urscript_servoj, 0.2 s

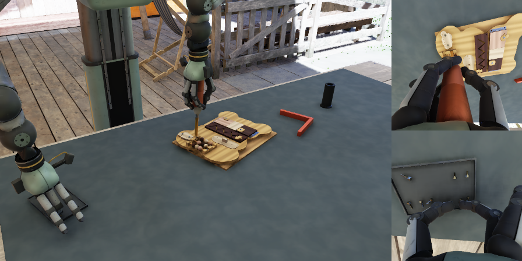R joints 57 48 -83 59 -59 -2 81, 554 -410 14, 5 13 -99, 96 27 8, 7, tips 0 -13 129, 23 102 129, 0 12 131, -23 102 129. L joints 89 23 -111 106 -70 -8 82, 459 94 158, 2 2 -100, -1 100 2, 27, tips 0 15 144, 23 0 146, 0 -29 147, -23 -1 146. Torso joints 835. Base. Camera 1332 -454 644, -74 45 -50, 52 85 0
servoj([0.9971, 0.8411, -1.4560, 1.0329, -1.0316, -0.0314, 1.4156]) # right
rq_move(241) # right
set_thumb([0.000, -0.013, 0.129]) # right
set_index([0.023, 0.102, 0.129]) # right
set_middle([0.000, 0.012, 0.131]) # right
set_ring([-0.023, 0.102, 0.129]) # right
servoj([1.5514, 0.4096, -1.9449, 1.8417, -1.2247, -0.1394, 1.4246]) # left
rq_move(201) # left
set_thumb([0.000, 0.015, 0.144]) # left
set_index([0.023, 0.000, 0.146]) # left
set_middle([0.000, -0.029, 0.147]) # left
set_ring([-0.023, -0.001, 0.146]) # left
set_torso([0.835])
set_base([0.000, 0.000, 0.0000])

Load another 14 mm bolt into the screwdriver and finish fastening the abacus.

servoj([0.9969, 0.8422, -1.4554, 1.0365, -1.0317, -0.0331, 1.4174]) # right
rq_move(240) # right
set_index([0.023, 0.102, 0.130]) # right
set_middle([0.000, 0.011, 0.130]) # right
set_ring([-0.023, 0.102, 0.130]) # right
servoj([1.5550, 0.3461, -1.9502, 1.8109, -1.2705, -0.1336, 1.4647]) # left
rq_move(231) # left
set_thumb([0.000, -0.002, 0.136]) # left
set_middle([0.000, -0.002, 0.137]) # left
set_ring([-0.023, -0.001, 0.145]) # left
set_base([0.000, 0.000, 0.0004])
